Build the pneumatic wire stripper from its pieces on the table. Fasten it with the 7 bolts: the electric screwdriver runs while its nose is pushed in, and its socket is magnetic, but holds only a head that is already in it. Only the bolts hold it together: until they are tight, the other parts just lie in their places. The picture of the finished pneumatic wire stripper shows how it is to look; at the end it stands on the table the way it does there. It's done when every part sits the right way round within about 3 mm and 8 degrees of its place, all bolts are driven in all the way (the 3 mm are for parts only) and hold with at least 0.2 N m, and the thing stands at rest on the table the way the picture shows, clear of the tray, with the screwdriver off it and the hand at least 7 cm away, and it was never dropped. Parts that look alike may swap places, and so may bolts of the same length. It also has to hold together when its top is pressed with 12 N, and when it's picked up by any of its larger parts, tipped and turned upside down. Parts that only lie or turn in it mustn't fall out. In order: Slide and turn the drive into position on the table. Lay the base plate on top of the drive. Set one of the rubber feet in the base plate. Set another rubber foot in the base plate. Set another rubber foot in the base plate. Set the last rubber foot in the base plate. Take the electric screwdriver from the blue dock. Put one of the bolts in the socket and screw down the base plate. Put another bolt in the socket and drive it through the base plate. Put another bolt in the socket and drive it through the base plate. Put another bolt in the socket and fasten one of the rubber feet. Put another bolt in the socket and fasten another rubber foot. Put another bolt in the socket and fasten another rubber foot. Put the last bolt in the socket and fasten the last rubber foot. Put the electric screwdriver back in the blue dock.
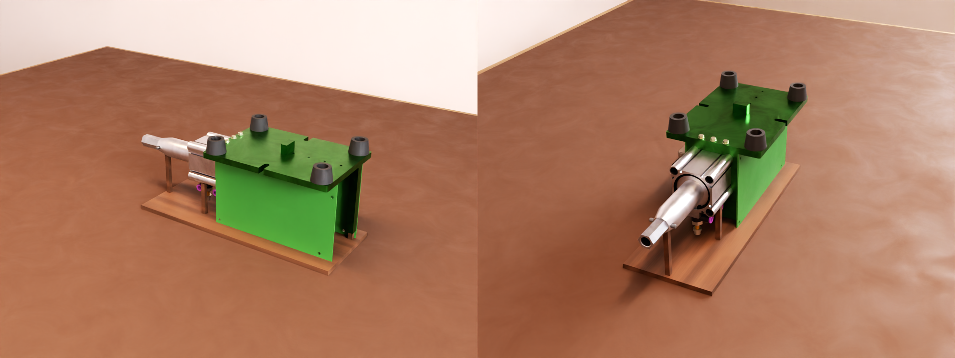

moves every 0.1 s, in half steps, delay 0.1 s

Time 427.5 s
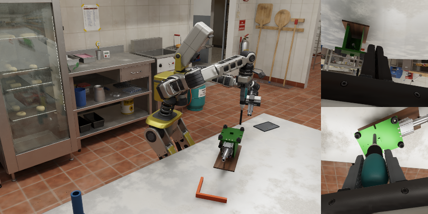C522 R602628594500600500449500414034e536595571 L629674650471558424593499464002e619651758

R534486598 L430456435440500527500
R533486599 L444468442447500523500
R533488599e547482562 L464482459459498516500
R532492597 L481490476474498509500
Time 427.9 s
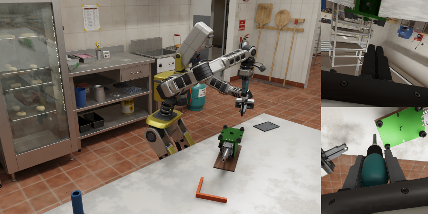C522 R609625616500600500449500414034e546590582 L615666637465517408593500464002e613664757

R529494586 L493496488
R523496568
R515496544
R509498525
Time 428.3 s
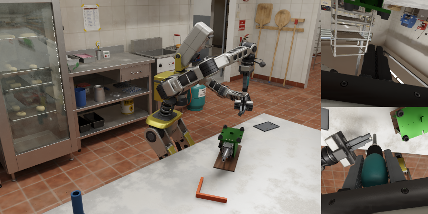C522 R615624633500600500449500414034e555588595 L614665635465508407594500465002e610670754

R502498510
hold
hold
hold
hold
